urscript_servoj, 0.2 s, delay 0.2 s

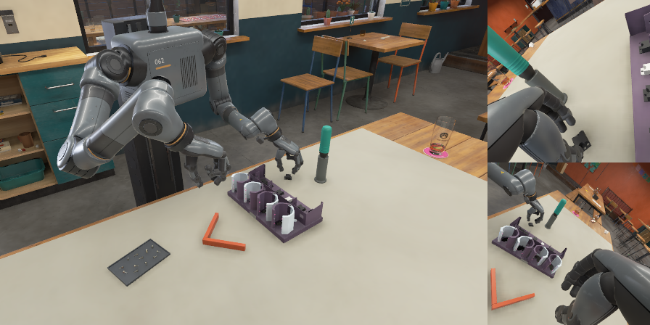R joints 27 45 2 109 82 -100 -34, 540 -261 293, 0 1 -100, 34 94 1, 23, tips 17 27 123, 25 66 125, 6 66 125, -13 40 67. L joints -15 20 -26 120 -19 -77 58, 441 242 44, 0 0 -100, -88 -48 0, 31, tips 17 -23 123, 26 -71 125, 6 -70 124, -13 -40 67. Torso joints 682. Base. Camera 1042 -695 731, -57 64 -51, 75 66 -1
servoj([0.4728, 0.7870, 0.0364, 1.9082, 1.4338, -1.7465, -0.5869]) # right
rq_move(194) # right
set_thumb([0.017, 0.027, 0.123]) # right
set_index([0.025, 0.066, 0.125]) # right
set_middle([0.006, 0.066, 0.125]) # right
set_ring([-0.013, 0.040, 0.067]) # right
servoj([-0.2656, 0.3575, -0.4478, 2.0926, -0.3332, -1.3377, 1.0172]) # left
rq_move(173) # left
set_thumb([0.017, -0.023, 0.123]) # left
set_index([0.026, -0.071, 0.125]) # left
set_middle([0.006, -0.070, 0.124]) # left
set_ring([-0.013, -0.040, 0.067]) # left
set_torso([0.682])
set_base([0.000, 0.000, 0.0000])

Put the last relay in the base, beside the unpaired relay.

rq_move(193) # right
set_index([0.025, 0.067, 0.125]) # right
set_ring([-0.013, 0.041, 0.067]) # right
servoj([-0.2650, 0.3540, -0.4503, 2.0566, -0.3396, -1.3062, 1.0289]) # left
rq_move(172) # left
set_index([0.025, -0.071, 0.124]) # left
set_middle([0.006, -0.070, 0.125]) # left
set_base([0.000, 0.000, 0.0004])
